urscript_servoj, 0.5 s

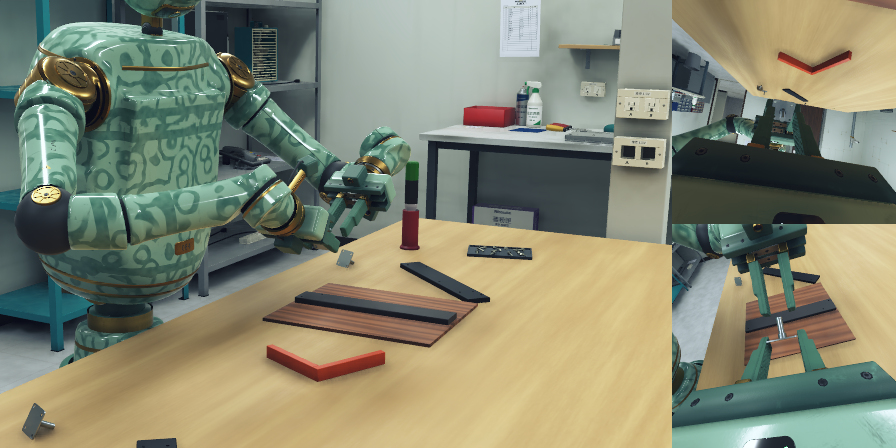R joints 56 47 -55 106 123 -63 -36, 478 -76 167, 3 87 -50, 100 -3 1, 37. L joints 53 25 -44 102 109 -80 -20, 479 -21 184, -3 -86 -51, 100 -5 3, 26. Torso joints 275. Base. Camera 1169 -1409 502, -44 88 -20, 89 45 2
servoj([0.9783, 0.8181, -0.9541, 1.8514, 2.1538, -1.0935, -0.6245]) # right
rq_move(169) # right
servoj([0.9164, 0.4278, -0.7710, 1.7839, 1.9108, -1.4024, -0.3483]) # left
rq_move(194) # left
set_torso([0.275])
set_base([0.000, 0.000, 0.0000])

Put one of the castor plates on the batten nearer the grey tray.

servoj([0.9771, 0.8180, -0.9539, 1.8511, 2.1539, -1.0932, -0.6256]) # right
rq_move(193) # right
servoj([0.8762, 0.3627, -0.6787, 1.7923, 1.8894, -1.5242, -1.2139]) # left
